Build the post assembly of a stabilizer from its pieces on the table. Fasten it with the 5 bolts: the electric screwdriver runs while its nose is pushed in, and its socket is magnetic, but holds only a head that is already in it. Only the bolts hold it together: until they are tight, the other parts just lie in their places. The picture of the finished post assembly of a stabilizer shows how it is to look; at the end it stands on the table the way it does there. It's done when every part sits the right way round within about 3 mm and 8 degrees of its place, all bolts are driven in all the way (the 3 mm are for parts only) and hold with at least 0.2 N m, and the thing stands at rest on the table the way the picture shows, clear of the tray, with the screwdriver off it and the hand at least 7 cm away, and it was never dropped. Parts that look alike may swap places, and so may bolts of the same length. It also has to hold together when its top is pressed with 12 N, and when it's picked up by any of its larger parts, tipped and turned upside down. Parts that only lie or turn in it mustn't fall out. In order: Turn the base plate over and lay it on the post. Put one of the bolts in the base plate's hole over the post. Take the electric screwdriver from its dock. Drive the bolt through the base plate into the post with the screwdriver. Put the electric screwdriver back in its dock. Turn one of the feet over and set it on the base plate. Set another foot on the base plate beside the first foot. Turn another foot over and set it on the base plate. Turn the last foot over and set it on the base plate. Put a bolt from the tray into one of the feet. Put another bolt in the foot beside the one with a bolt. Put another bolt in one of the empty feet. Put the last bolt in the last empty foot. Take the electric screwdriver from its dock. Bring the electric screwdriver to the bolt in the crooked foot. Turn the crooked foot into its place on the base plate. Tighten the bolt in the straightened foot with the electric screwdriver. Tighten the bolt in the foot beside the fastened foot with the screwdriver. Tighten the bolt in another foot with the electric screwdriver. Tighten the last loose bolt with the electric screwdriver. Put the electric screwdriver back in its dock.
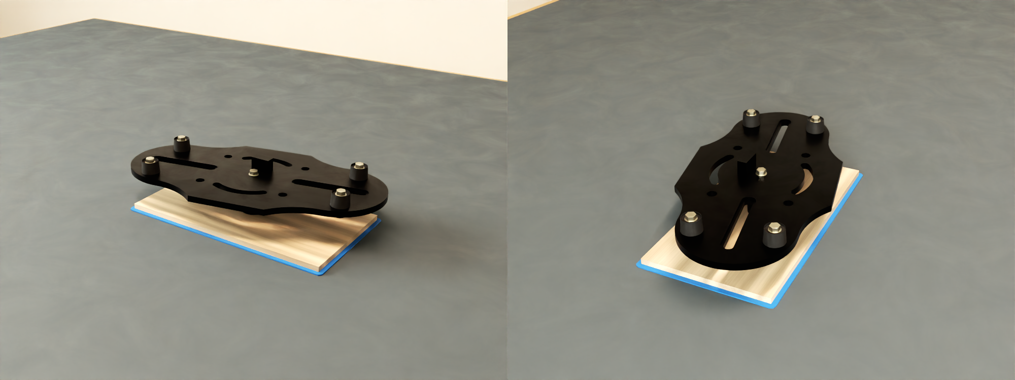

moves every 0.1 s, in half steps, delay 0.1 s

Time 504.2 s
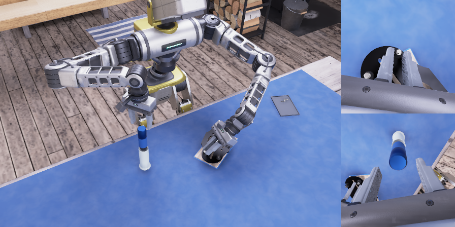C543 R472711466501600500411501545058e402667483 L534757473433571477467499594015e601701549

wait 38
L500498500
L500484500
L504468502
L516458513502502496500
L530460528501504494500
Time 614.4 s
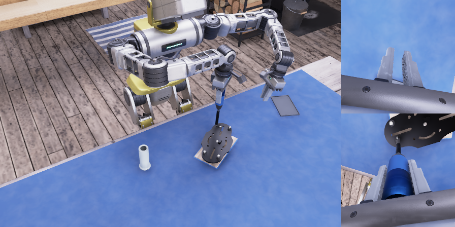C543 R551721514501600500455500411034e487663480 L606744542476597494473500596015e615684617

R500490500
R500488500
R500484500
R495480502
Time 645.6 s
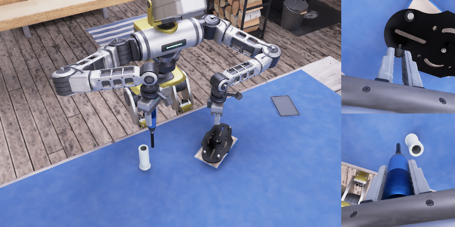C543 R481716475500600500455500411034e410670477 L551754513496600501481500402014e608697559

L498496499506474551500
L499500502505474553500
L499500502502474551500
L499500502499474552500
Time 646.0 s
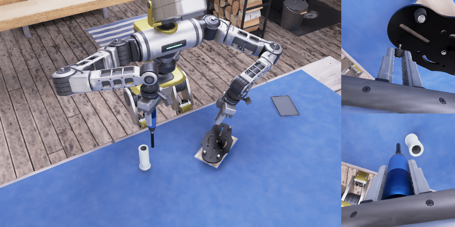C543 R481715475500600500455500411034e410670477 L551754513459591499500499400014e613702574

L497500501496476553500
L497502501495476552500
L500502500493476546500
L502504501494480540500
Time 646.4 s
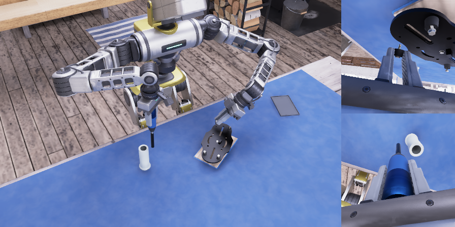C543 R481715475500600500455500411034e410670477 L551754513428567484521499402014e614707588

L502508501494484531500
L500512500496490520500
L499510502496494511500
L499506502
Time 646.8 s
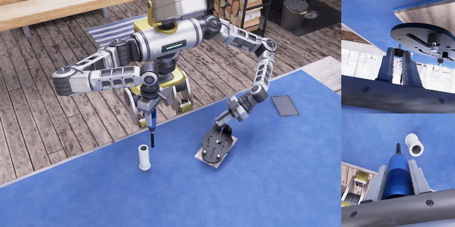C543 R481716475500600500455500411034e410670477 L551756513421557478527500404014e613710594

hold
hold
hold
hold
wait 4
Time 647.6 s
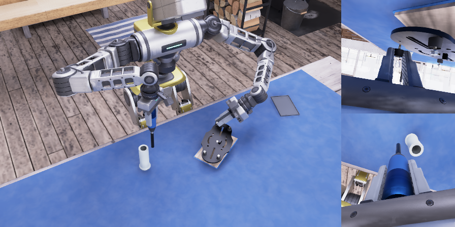C543 R481715475500600500455500411034e410670477 L551756513421556477527500404014e613710594

hold
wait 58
L499506502
L496512503
L496512503
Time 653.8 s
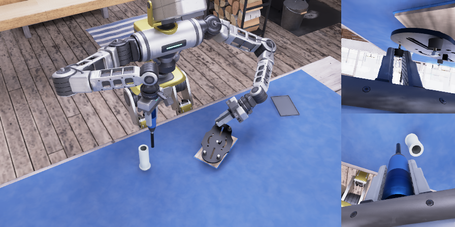C543 R481715475500600500455500411034e410670477 L550757514421556477527500404014e613710594

L499508502
L500506500
L500504500
L500504500
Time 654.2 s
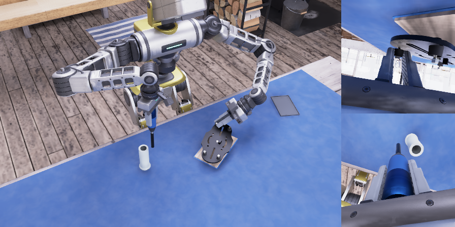C543 R481716475500600500455500411034e410670477 L550759514421556477527500404014e613711594

L500506500
L499506502
L499504502
L502502501
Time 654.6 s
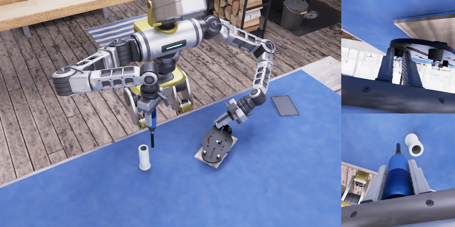C543 R481715475500600500455500411034e410670477 L550759514421556477527500404014e613711594

hold
hold
hold
hold
hold
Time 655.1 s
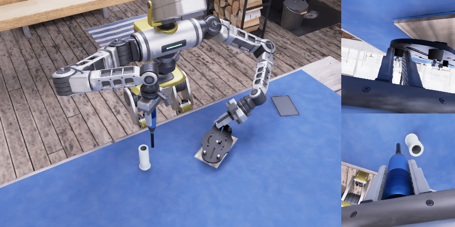C543 R481716475500600500455500411034e410670477 L550759514420556477527500404014e613711594

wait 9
L500502500
hold
hold
hold
hold
hold
hold
hold
hold
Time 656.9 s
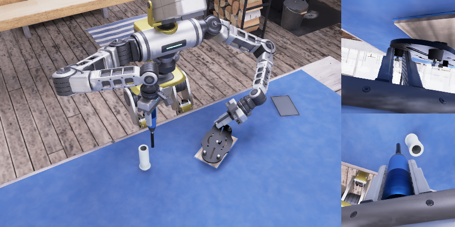C543 R481715475500600500455500411034e410670477 L550759514420556477527500404014e613711594

hold
hold
hold
hold
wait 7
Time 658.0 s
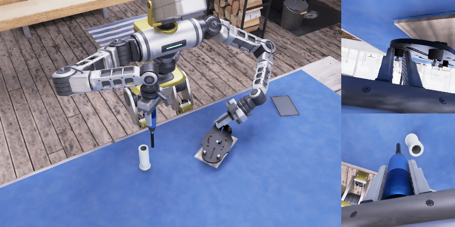C543 R481715475500600500455500411034e410670477 L550759514420556477527500404014e613711594

hold
hold
hold
hold
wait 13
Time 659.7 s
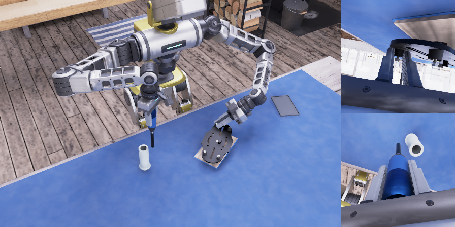C543 R481715475500600500455500411034e410670477 L550759514420556477527500404014e613711594

hold
hold
hold
hold
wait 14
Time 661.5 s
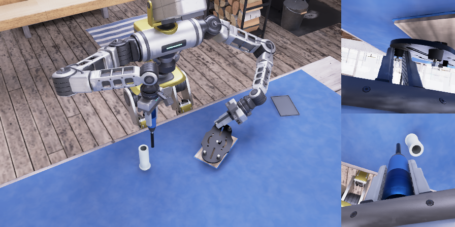C543 R481715475500600500455500411034e410670477 L550759514420556477527500404014e613711594

hold
hold
L500502500500500500514
L500502500500500500512
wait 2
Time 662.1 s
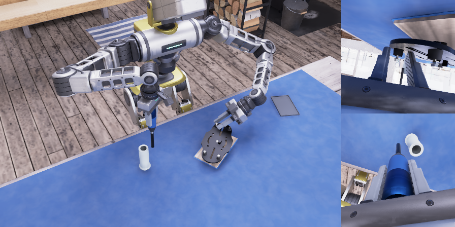C543 R481715475500600500455500411034e410670477 L550759514420556477527500404026e613712594

R512498507 L502498501
R536496522 L502490501
R561496538 L502478501
R581496548 L499466502
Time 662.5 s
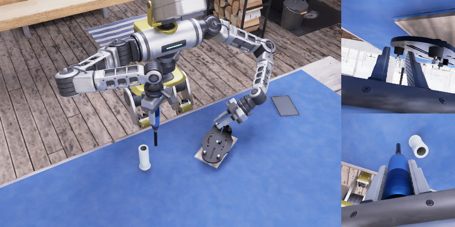C543 R488715479500600500455500411034e417669474 L550757514421556477527500404026e613711594

R593498555e601474469 L507460504501500498500
R598498558 L524458511501500494500
R598500558 L549464522502500488500
R598500558498500499500 L574480536505500482500
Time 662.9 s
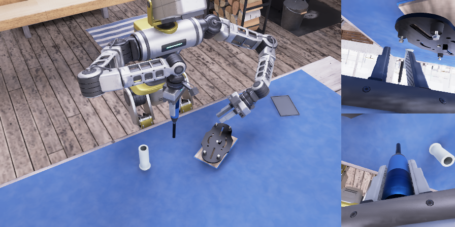C543 R508715491500600500455500410034e440664468 L555749516423560478527499404026e615704598

R598498558 L591490543507500479500
R595496559 L596492545507500479500
R593496560e606484523 L598490546506502476500
R593494560 L596490550506502476500
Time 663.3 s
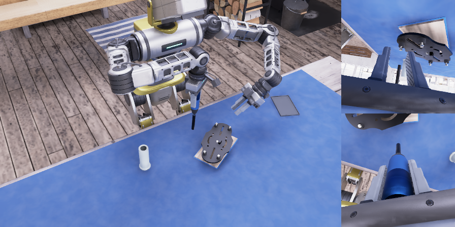C543 R529715504500600499455499410034e465661471 L575747526434573481527499404026e616695608

R589496553499500497500 L598490551506500476500
R582496547 L599490549508500477500
R564502537 L591490545507500479500
R540510522 L580492541506500481500
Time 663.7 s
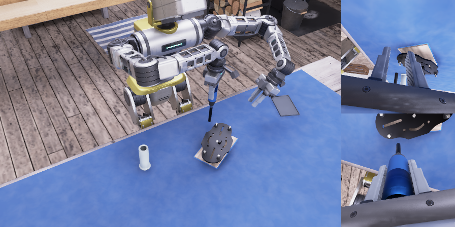C543 R546715514500600499455499410034e483660479 L596745536447584485527499404026e615689616

R520512509 L563494534504500484500
L543496521504500489500
L526498512
L511500506502500496500
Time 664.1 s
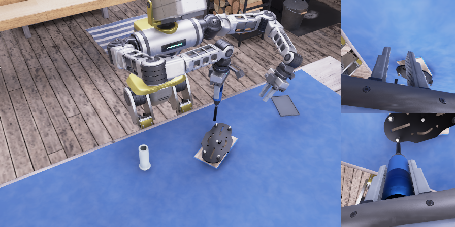C543 R548717515501600499455500410034e485661480 L606744542454588487527500404026e615686619

R500498500
hold
hold
hold
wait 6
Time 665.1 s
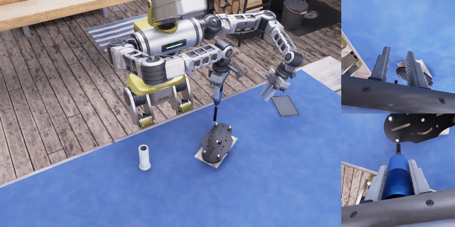C543 R548717515501600499455500410034e485661480 L606744542455588487527500404026e615686619

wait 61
R503500499
R510508494
R515514492
R512512495
R503508499
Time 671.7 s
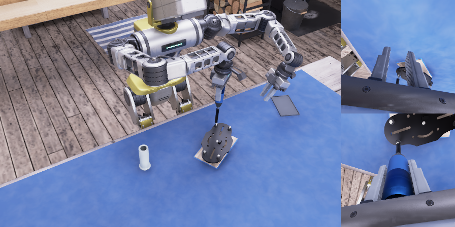C543 R551720514501600499456500410034e487663480 L606744542455588487527500404026e615686619

R500504500 L500500500
R500502500500510500500
R500502500500538500500
R500500500500562500500
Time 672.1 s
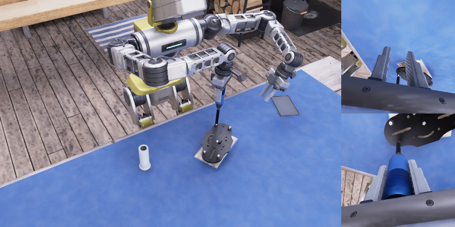C543 R551720514501600499445500416034e487663481 L607744542455588487527500404026e615686619

R498500499500574500500
R498500499500576500500
R498500499500576500500
R500498500500574500500
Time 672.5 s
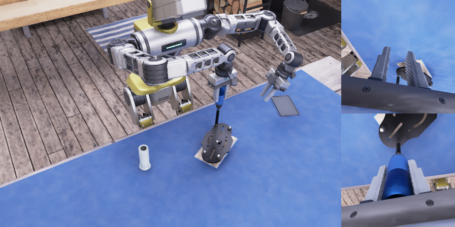C543 R550721514500600499410500457034e487661481 L606744542455588487527500404026e615686619

R500498500500574500500
R500498500500558500500
R500498500500502500500
R500498500500450500500
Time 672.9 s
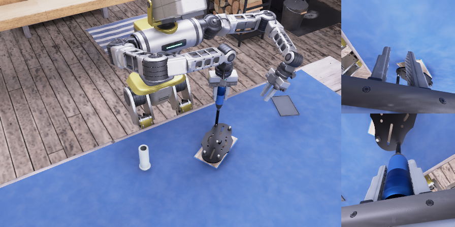C543 R551721514500600499401500489034e487659482 L606744542455588487527500404026e615686619

R500498500500428500500
R500498500500424500500
R502498501500424500500
R502500501500424500500
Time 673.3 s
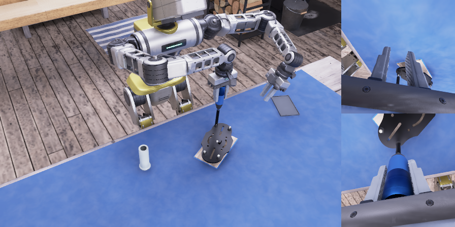C543 R551721514501600499421500439034e487662481 L606744542455588487527500404026e615686619

R502500501500424500500
R500498500500434500500
R500498500500462500500
hold
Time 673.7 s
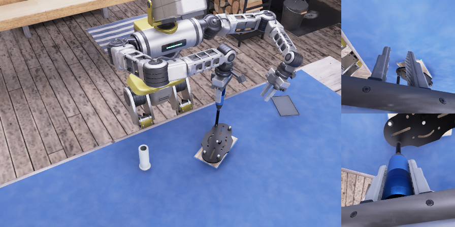C543 R551721514501600499455500411034e487664480 L606744542455588487527500404026e615686619

hold
hold
hold
hold
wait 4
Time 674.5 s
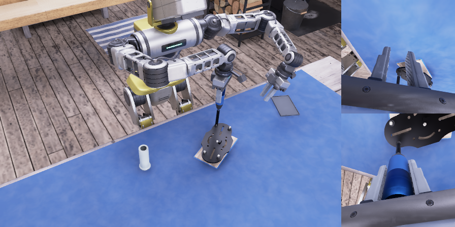C543 R551721514501600499455500411034e487664480 L606744542455588487527500404026e615686619

hold
hold
hold
hold
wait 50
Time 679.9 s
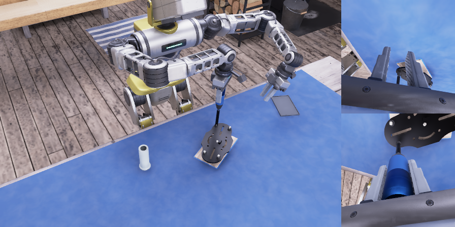C543 R551721514501600499455500411034e487664480 L606744542455588487527500404026e615686619

hold
hold
R498500499
R498502499
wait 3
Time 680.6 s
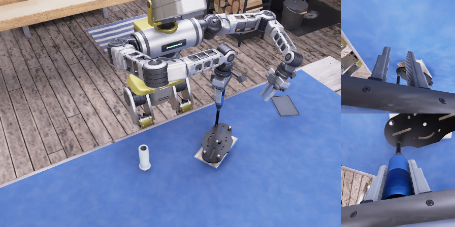C543 R551721514501600499455500411034e487664480 L606744542455588487527500404026e615686619

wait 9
R500500500
R500496500
R500494500
hold
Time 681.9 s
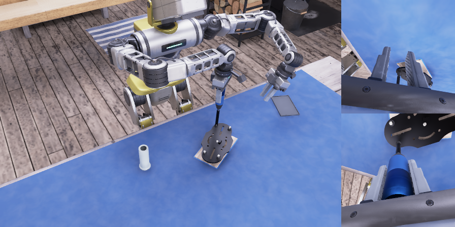C543 R551721514501600499455500411034e487664480 L606744542455588487527500404026e615686619

R500494500
R500496500
R500498500
R498500499
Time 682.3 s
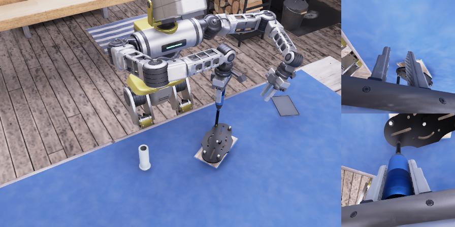C543 R551721514501600499455500411034e487664480 L606744542455588487527500404026e615686619

R498500499
hold
hold
hold
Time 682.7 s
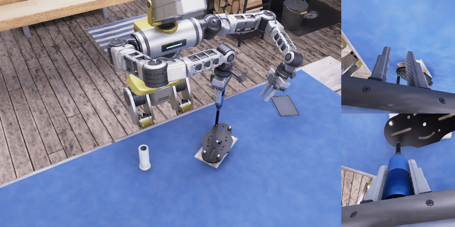C543 R551721514501600499455500411034e487664480 L606744542455588487527500404026e615686619

hold
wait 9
R500498500
R500494500
hold
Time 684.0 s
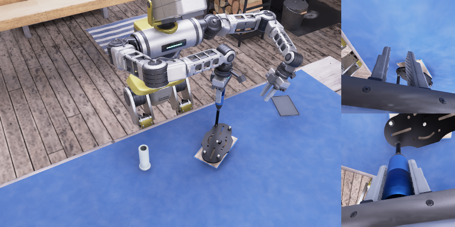C543 R551721514501600499455500411034e487664480 L606744542455588487527500404026e615686619

R501494503
R501496503
R500498500
R500502500
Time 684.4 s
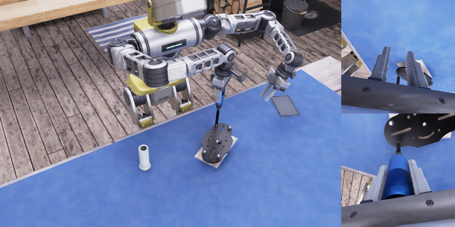C543 R551721514501600499455499411034e487664480 L606744542455588487527500404026e615686619

R500502500
hold
hold
hold
